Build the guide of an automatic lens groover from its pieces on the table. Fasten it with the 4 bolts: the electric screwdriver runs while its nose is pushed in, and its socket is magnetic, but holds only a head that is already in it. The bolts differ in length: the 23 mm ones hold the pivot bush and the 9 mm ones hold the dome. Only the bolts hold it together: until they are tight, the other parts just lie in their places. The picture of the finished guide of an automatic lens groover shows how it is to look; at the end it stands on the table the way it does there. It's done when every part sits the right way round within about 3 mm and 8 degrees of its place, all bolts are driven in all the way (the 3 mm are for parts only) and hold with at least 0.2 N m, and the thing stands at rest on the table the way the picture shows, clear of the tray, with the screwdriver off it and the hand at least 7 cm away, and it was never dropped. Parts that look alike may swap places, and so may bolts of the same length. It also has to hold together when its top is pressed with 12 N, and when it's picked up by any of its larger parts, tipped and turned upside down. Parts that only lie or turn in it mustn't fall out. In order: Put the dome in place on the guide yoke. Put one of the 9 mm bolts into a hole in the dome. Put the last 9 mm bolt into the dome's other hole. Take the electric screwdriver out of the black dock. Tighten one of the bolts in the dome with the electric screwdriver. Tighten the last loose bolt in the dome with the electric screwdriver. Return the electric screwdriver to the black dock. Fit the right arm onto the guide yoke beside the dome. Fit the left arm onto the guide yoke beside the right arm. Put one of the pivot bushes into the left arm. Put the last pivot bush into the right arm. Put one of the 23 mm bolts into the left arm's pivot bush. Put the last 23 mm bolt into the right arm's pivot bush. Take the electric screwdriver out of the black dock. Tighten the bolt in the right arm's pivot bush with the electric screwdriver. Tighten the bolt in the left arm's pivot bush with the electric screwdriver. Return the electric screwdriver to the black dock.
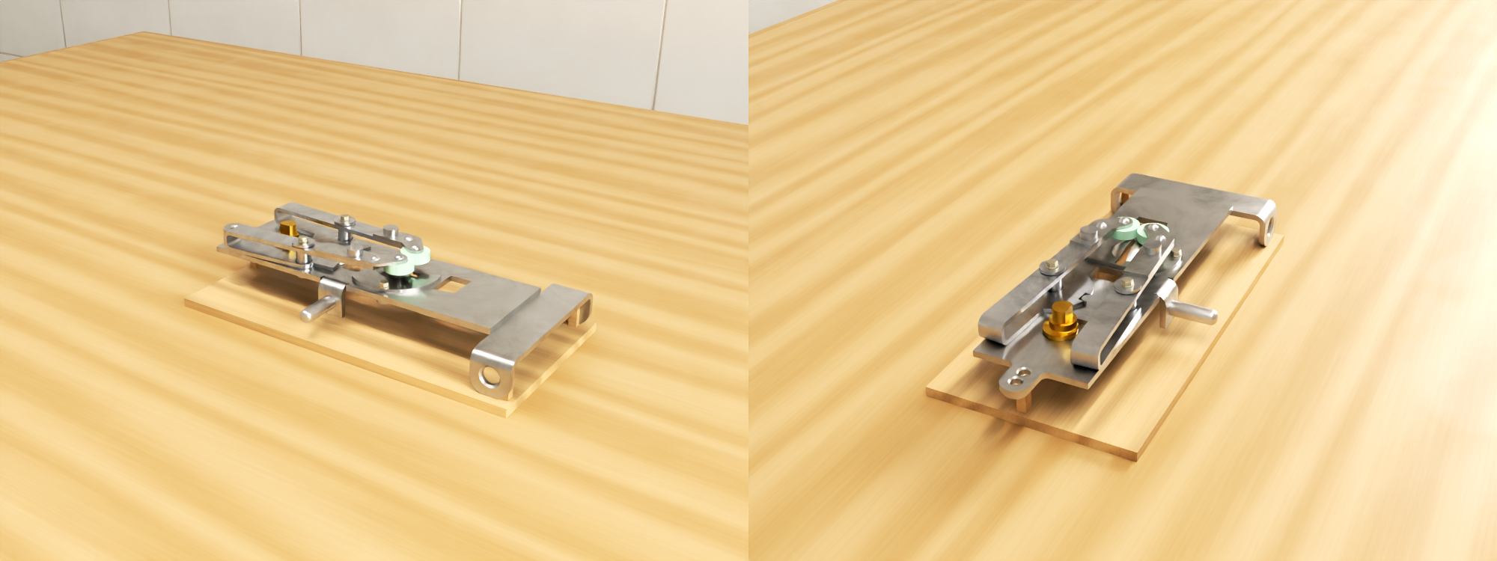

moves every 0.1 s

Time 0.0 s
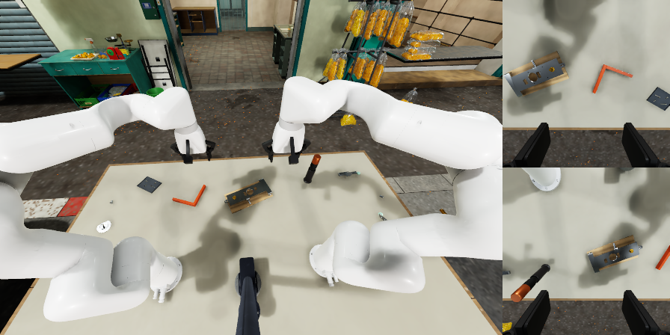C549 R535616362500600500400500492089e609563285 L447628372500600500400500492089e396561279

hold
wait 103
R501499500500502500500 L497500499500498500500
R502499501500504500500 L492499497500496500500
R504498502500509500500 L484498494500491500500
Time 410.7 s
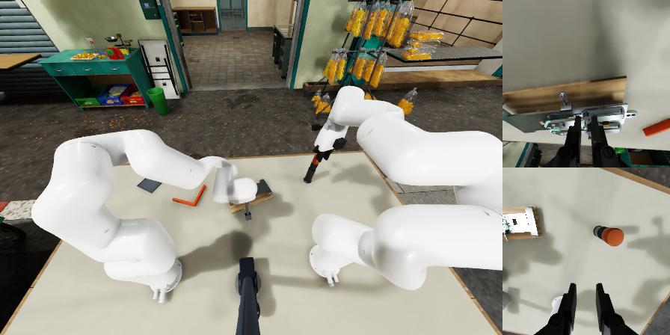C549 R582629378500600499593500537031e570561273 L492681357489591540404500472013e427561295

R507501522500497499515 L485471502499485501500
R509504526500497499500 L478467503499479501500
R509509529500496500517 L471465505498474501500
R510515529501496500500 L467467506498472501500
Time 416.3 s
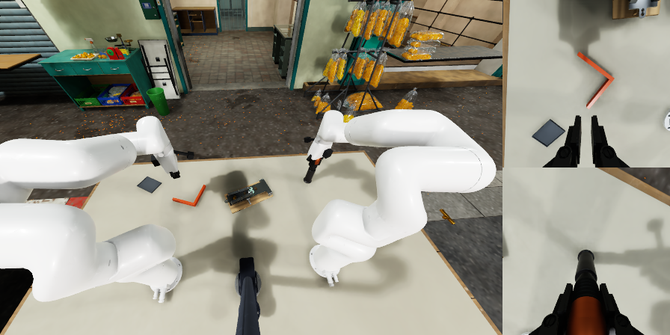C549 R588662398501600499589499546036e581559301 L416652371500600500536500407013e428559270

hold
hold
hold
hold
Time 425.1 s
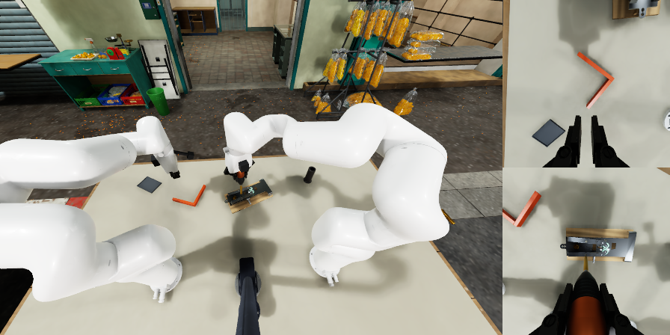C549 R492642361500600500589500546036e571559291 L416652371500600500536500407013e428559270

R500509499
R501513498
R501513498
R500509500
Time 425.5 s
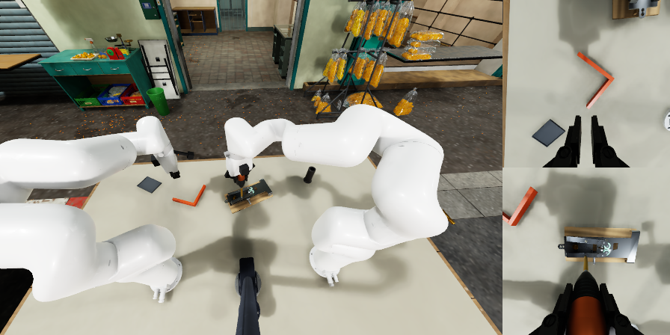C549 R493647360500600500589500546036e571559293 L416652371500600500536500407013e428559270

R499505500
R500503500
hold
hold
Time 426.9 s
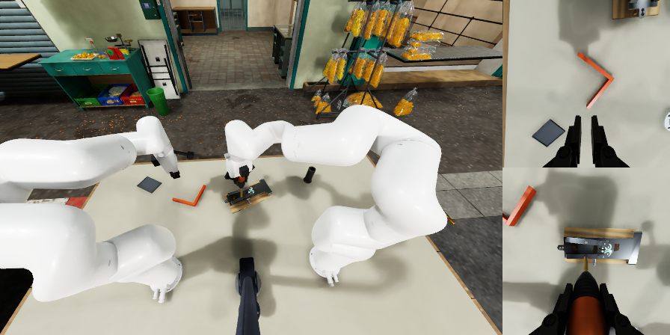C549 R492649360500600500589500546036e571559294 L416652371500600500536500407013e428559270

R501504499
R501505499
hold
R502504498
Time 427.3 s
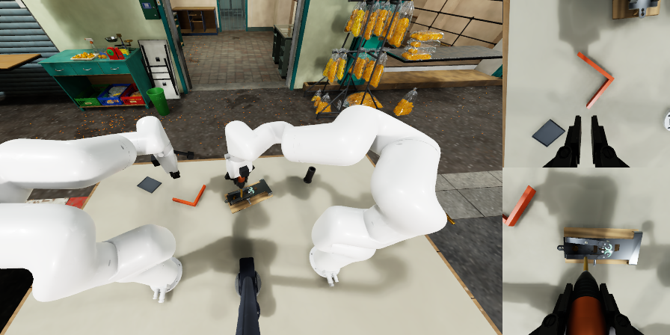C549 R492650360500600500589500546036e571559294 L416652371500600500536500407013e428559270

hold
hold
R502505498
hold
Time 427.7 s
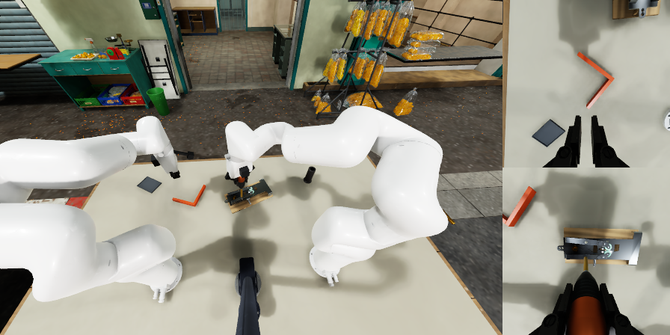C549 R493650360500600501589500546036e571559293 L416652371500600500536500407013e428559270

R502505498
R502505498
hold
hold
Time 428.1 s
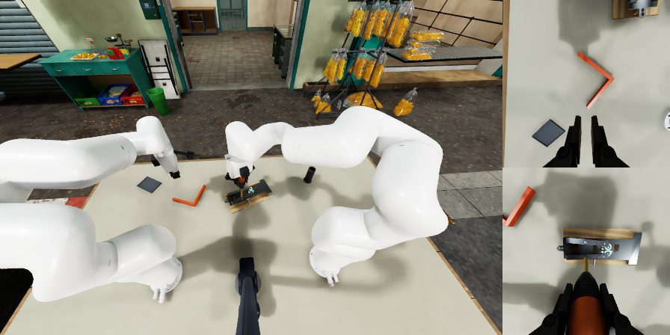C549 R493650360500600501589499545036e571559293 L416652371500600500536500407013e428559270

hold
hold
R501505498
hold
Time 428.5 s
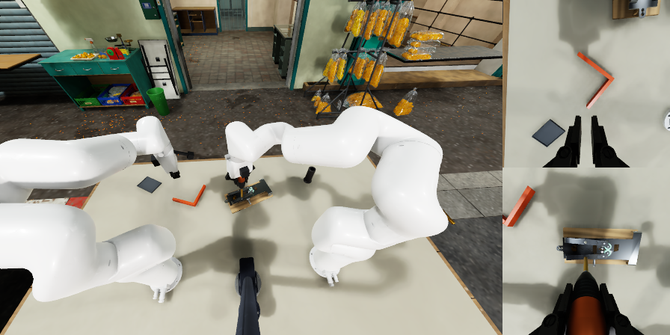C549 R493650360500600501589499545036e571559293 L416652371500600500536500407013e428559270

hold
hold
hold
R501506498
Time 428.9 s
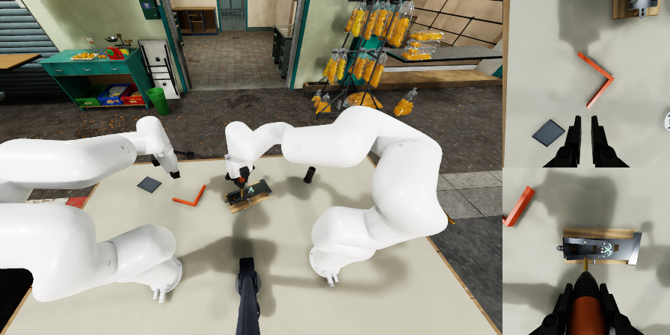C549 R493650360500600501589499545036e571559293 L416652371500600500536500407013e428559270

hold
R502505498
hold
hold
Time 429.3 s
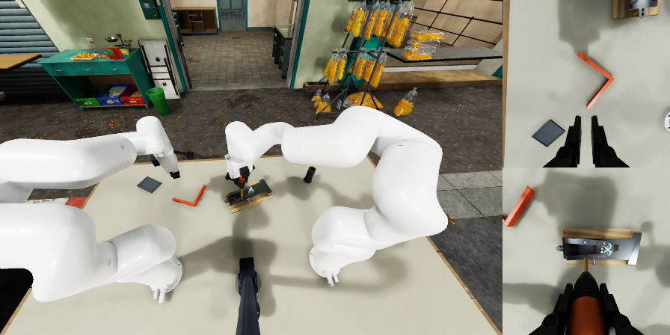C549 R493650360500600501589499546036e571559293 L416652371500600500536500407013e428559270

hold
hold
hold
hold
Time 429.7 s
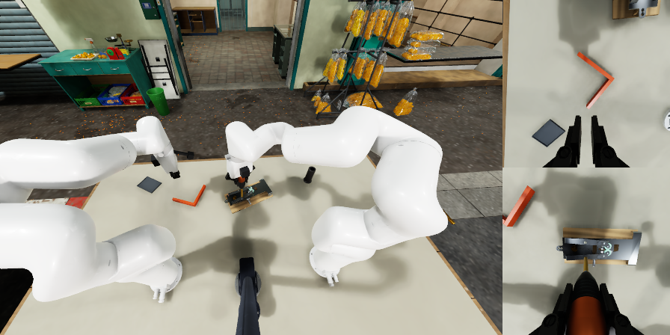C549 R493650361500600501589499545036e571559293 L416652371500600500536500407013e428559270

hold
hold
Re505500509
hold
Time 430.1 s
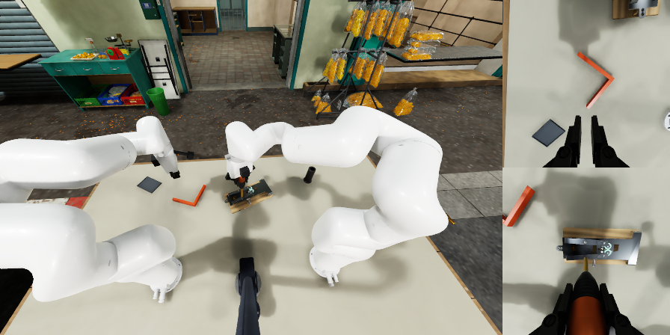C549 R493650360500600501589499546036e572559294 L416652371500600500536500407013e428559270

hold
hold
R501504498
R500502498
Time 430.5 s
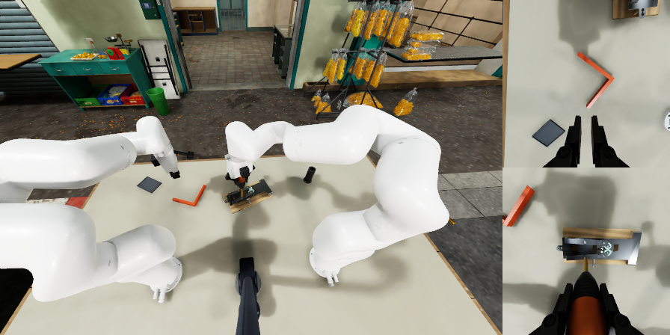C549 R493650360500600501589499546036e572559295 L416652371500600500536500407013e428559270

R501500498
R501499498
R501498499
R500498500
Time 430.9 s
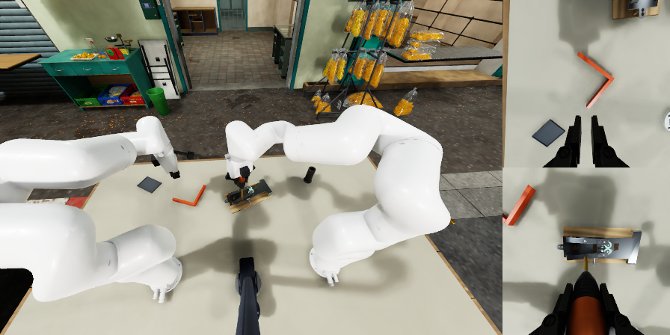C549 R493649360500600501589499546036e573559294 L416652371500600500536500407013e428559270

R498498501499500499500
R498498502499500499500
R498499502499500499500
R498499502
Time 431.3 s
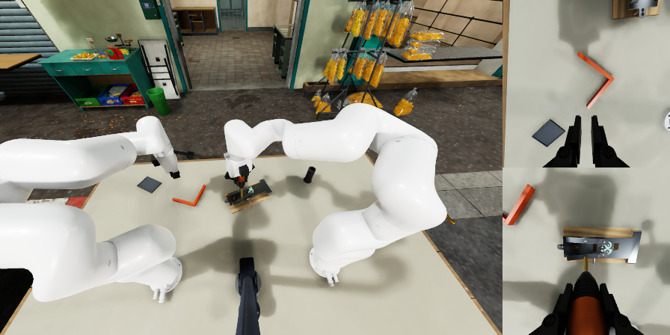C549 R492649361502600499589499546036e572559297 L416652371500600500536500407013e428559270

hold
R499498500500500500500
hold
hold
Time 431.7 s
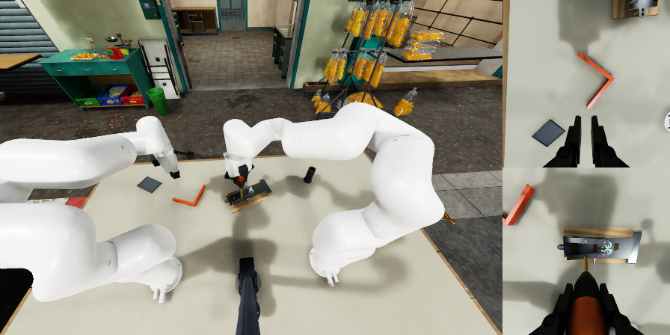C549 R492649361502600499589499546036e572559298 L416652371500600500536500407013e428559270

hold
hold
hold
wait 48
R499500501
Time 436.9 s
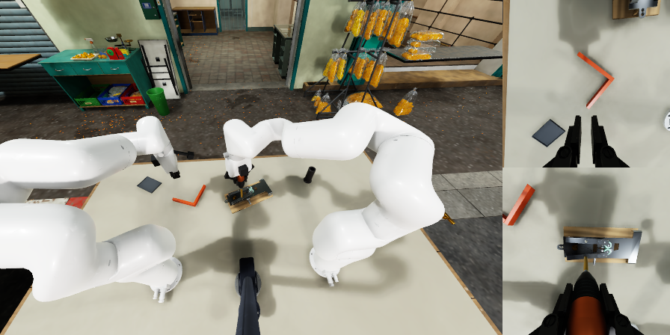C549 R492649361502600499589499545036e572559298 L416652371500600500536500407013e428559270

R499501502
R499501502
R499500501
R498500499
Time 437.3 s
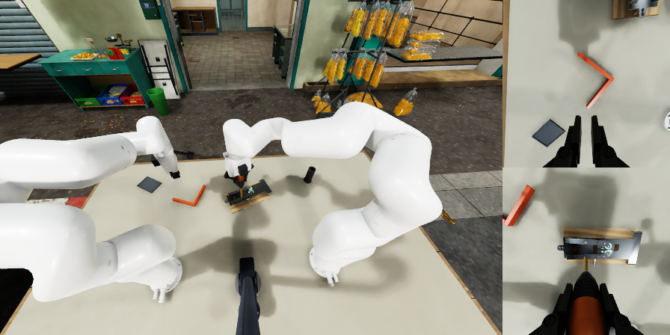C549 R492649361502600499589499545036e572559299 L416652371500600500536500407013e428559270

R498500498
R499500497
R500500497
R501500497
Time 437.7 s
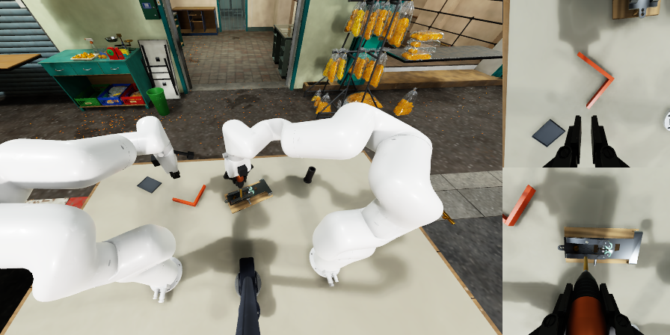C549 R491649361502600499589499545036e572559298 L416652371500600500536500407013e428559270

R502501498
R502500499
R503500500
R503500501
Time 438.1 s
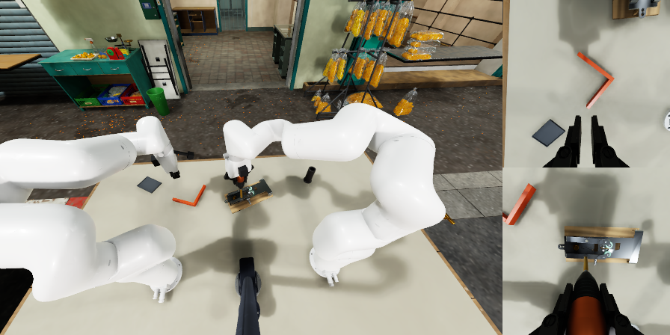C549 R492649360501600499589499546036e572559297 L416652371500600500536500407013e428559270

hold
R502500502
R501500502
R500500503
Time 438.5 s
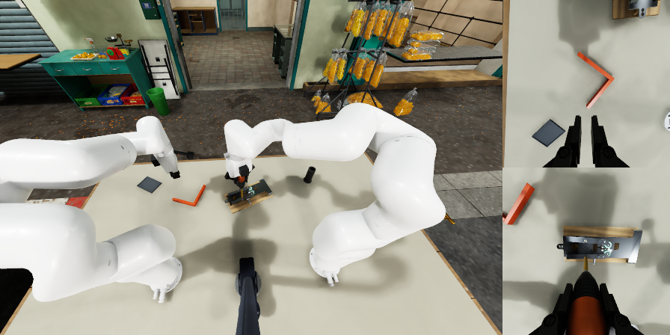C549 R493649361502600499589499546036e572559297 L416652371500600500536500407013e428559270

R499500502
R498500501
R498500501
R498500500
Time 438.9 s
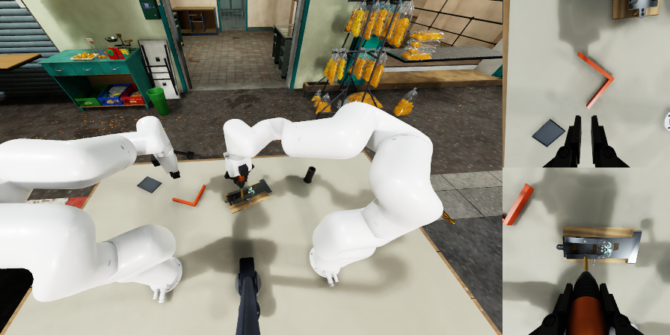C549 R492649361502600498589499546036e572559299 L416652371500600500536500407013e428559270

R498499500
R498499499
R498500498
hold
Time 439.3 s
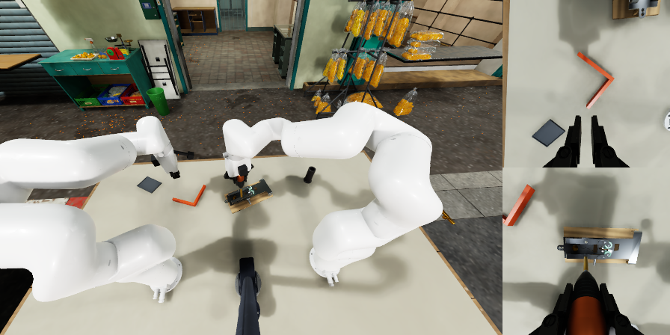C549 R492649361502600499589499545036e572559299 L416652371500600500536500407013e428559270

R500500498
R501500499
R502500499
hold
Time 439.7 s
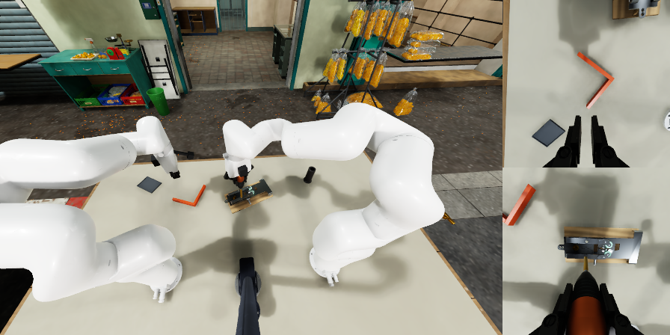C549 R492649360502600499589499546036e572559298 L416652371500600500536500407013e428559270

hold
R501500501
hold
R501500501
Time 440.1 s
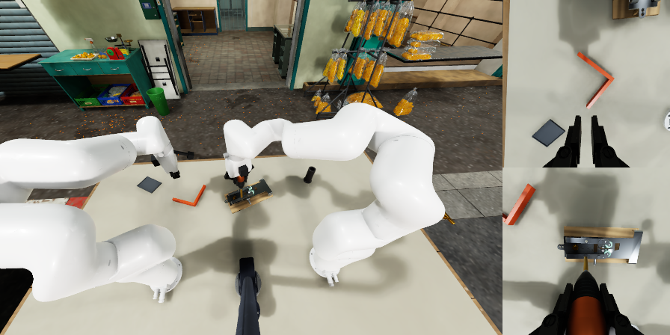C549 R492649360501600499589499546036e572559298 L416652371500600500536500407013e428559270

R501500501
R500500501
hold
hold
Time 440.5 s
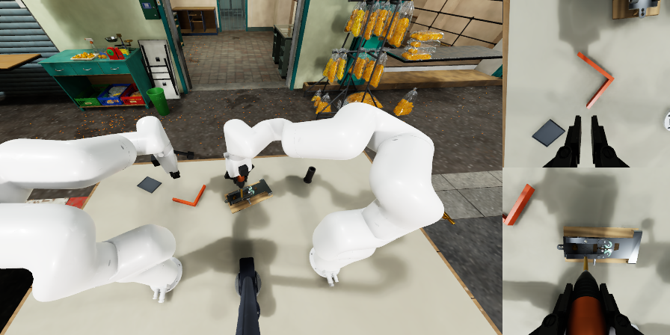C549 R492649361502600498589499545036e572559298 L416652371500600500536500407013e428559270

R499500500
hold
hold
hold
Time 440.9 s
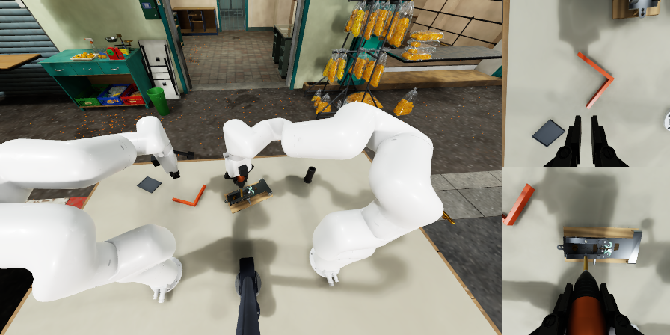C549 R492649361502600499589499545036e572559298 L416652371500600500536500407013e428559270

hold
R500499500
hold
R500499500
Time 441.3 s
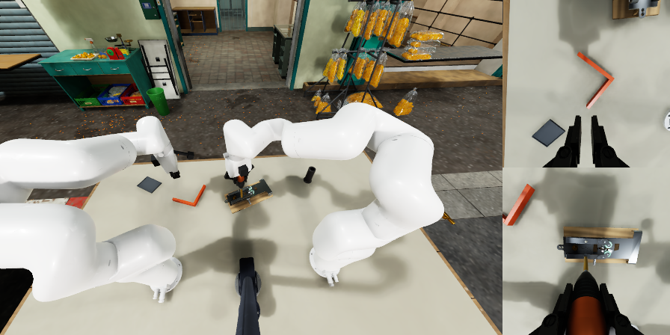C549 R492649361502600499589499545036e572559298 L416652371500600500536500407013e428559270

R500500500
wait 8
R500501500
R500502500
R501503499
R501504499
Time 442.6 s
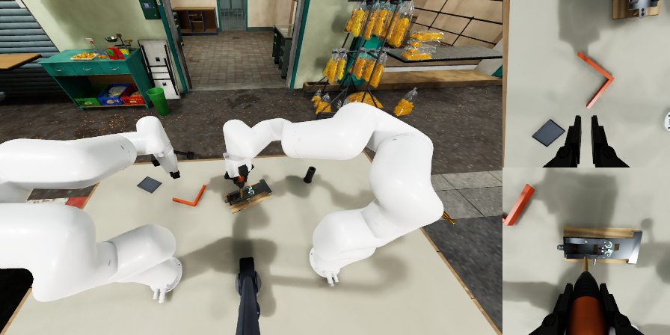C549 R492649361502600499589499545036e572559298 L416652371500600500536500407013e428559270

hold
R501504499
hold
R502504498
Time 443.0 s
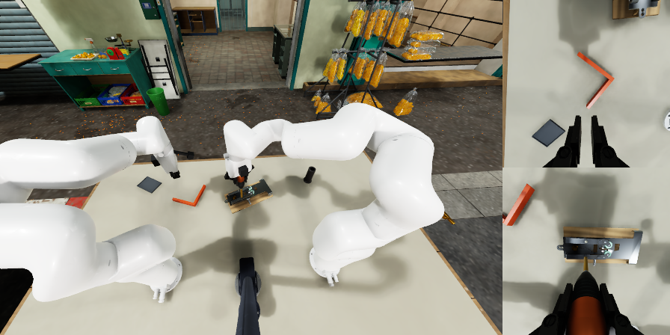C549 R492650361502600499589499545036e572559298 L416652371500600500536500407013e428559270

hold
hold
R501505499
hold
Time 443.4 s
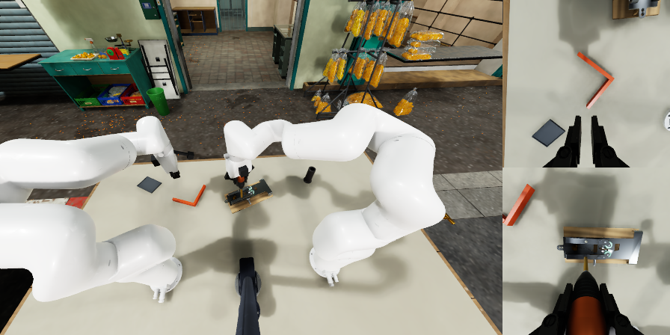C549 R492650361501600499589499545036e572559297 L416652371500600500536500407013e428559270

hold
hold
hold
hold
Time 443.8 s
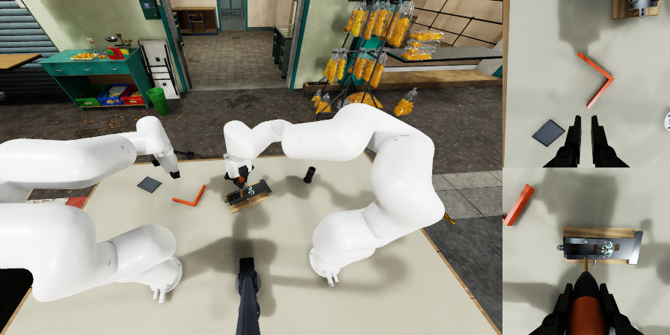C549 R492650361502600499589499545036e572559298 L416652371500600500536500407013e428559270

R502505499
hold
hold
hold
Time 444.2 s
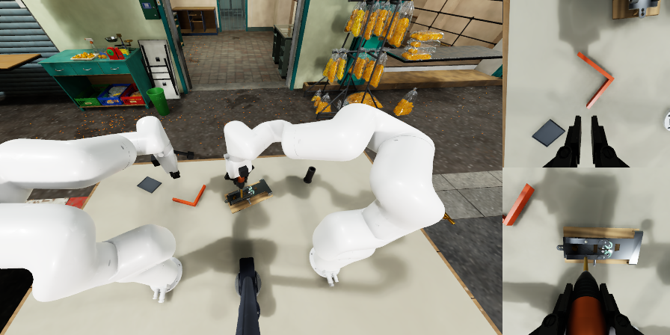C549 R492650361501600499589499546036e572559298 L416652371500600500536500407013e428559270

hold
hold
hold
R501505499
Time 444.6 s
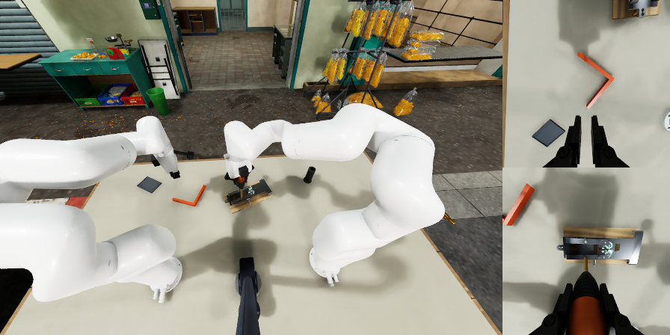C549 R492650361501600499589499546036e572559298 L416652371500600500536500407013e428559270

hold
hold
hold
hold
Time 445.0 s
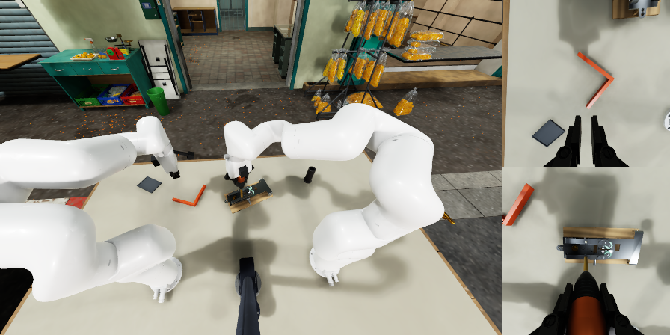C549 R492651361501600499589499546036e572559298 L416652371500600500536500407013e428559270

hold
hold
hold
hold
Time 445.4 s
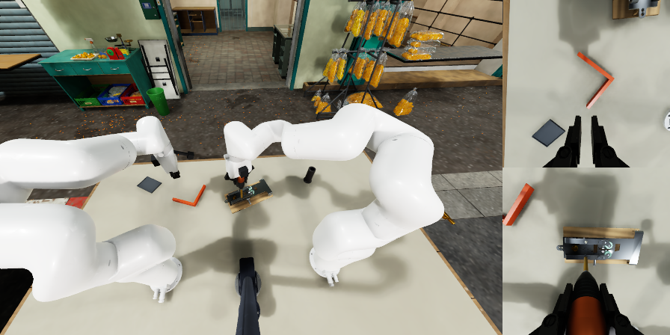C549 R492651361501600499589499546036e572559298 L416652371500600500536500407013e428559270

hold
R502504499
hold
hold
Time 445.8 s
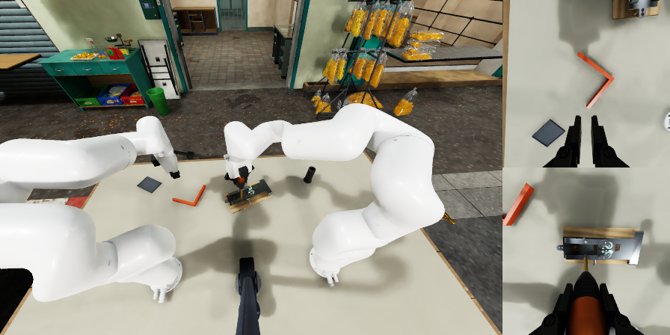C549 R492651361501600499589499546036e572559298 L416652371500600500536500407013e428559270

hold
R501504499
hold
R501505499
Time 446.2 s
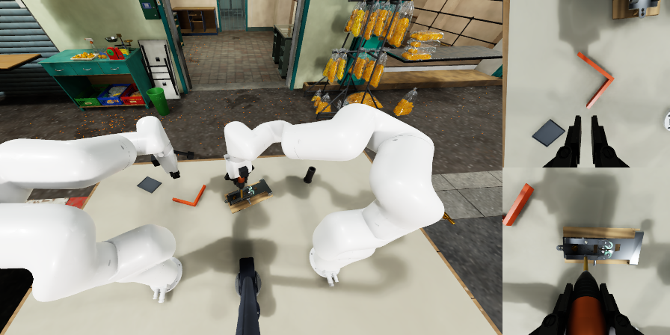C549 R492651361501600499589499545036e572559298 L416652371500600500536500407013e428559270

hold
hold
hold
hold
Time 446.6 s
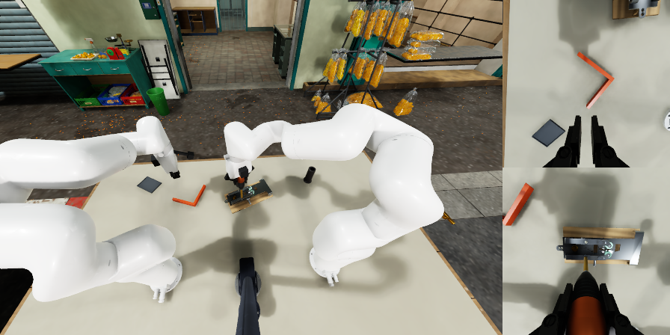C549 R492651361501600499589499546036e572559298 L416652371500600500536500407013e428559270

hold
hold
R502505499
hold
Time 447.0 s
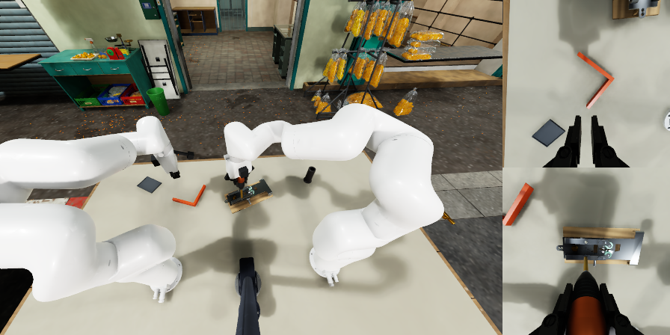C549 R492651361501600499589499546036e572559298 L416652371500600500536500407013e428559270

hold
hold
hold
hold
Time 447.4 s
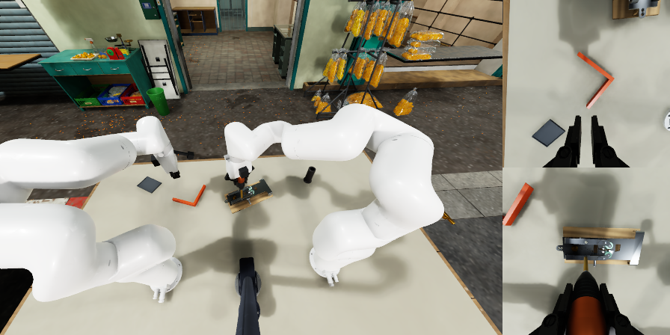C549 R492652361501600499589499546036e572559298 L416652371500600500536500407013e428559270

hold
R501505499
hold
hold
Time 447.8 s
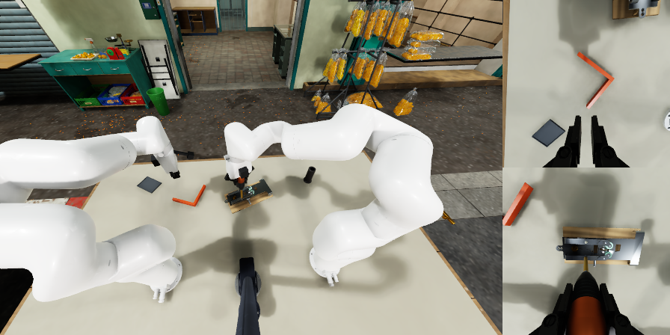C549 R492652361501600499589499545036e572559298 L416652371500600500536500407013e428559270

hold
hold
hold
hold
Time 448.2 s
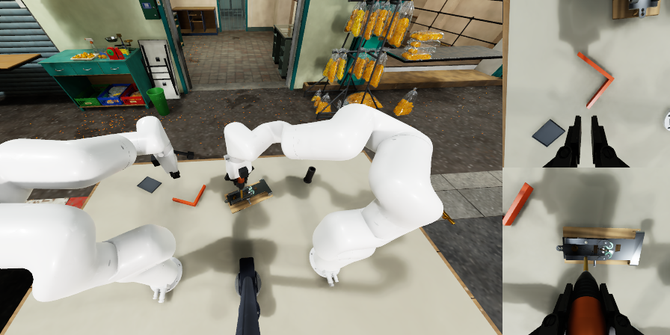C549 R492652361501600499589499546036e572559298 L416652371500600500536500407013e428559270

R502505499
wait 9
R501504499
R501503499
R500499500
R500491500
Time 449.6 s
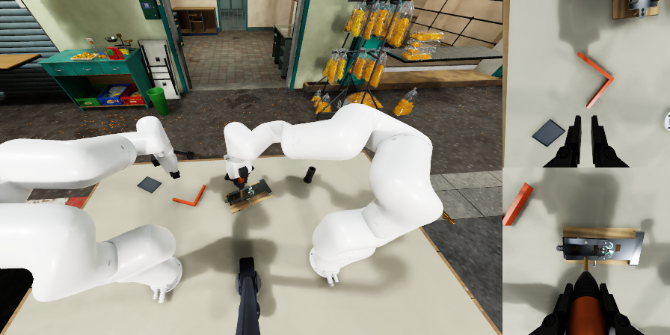C549 R492651361502600499589499546036e572559299 L416652371500600500536500407013e428559270

R500484500
R499481500
R500486501
hold
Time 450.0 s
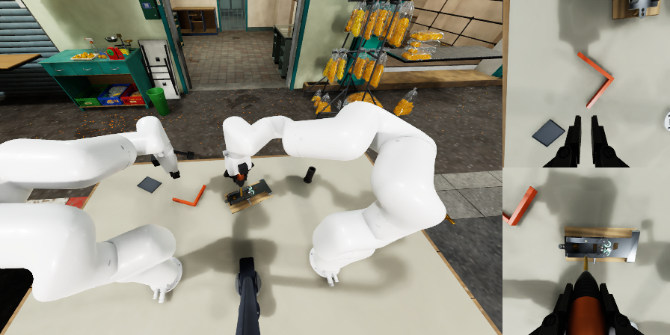C549 R492646361502600499589499546036e572559297 L416652371500600500536500407013e428559270

hold
hold
hold
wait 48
R498499503
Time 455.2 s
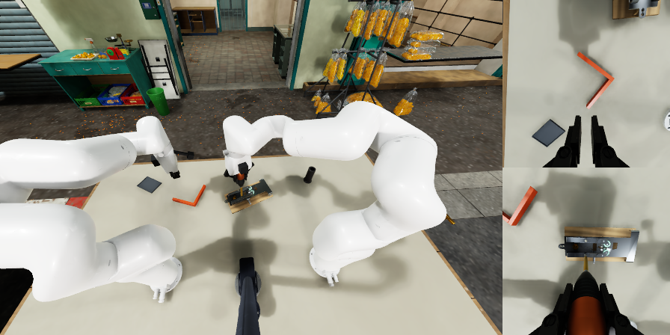C549 R492646361502600499589499545036e572559297 L416652371500600500536500407013e428559270

R496499507
R493499513
R491499519
R491501520
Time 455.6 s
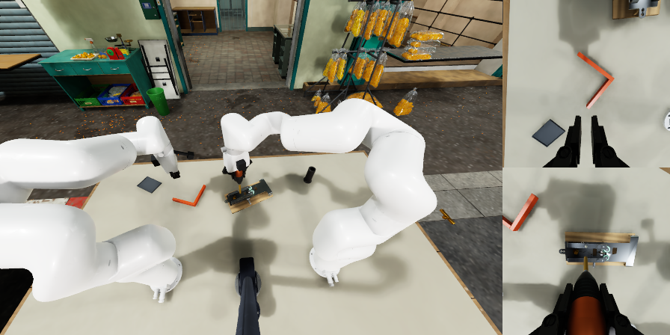C549 R490646365502600499589499545036e572560304 L416652371500600500536500407013e428559270

R492504518
R494507511
R497507505
R499505501
